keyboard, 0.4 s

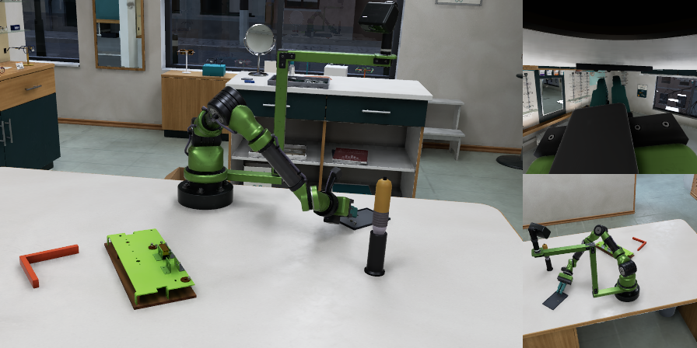R 275 578 1472, 61 41 67, -78 20 59, 11. Camera 612, 1 31 95, 100 -4 0

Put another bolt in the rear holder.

> f11
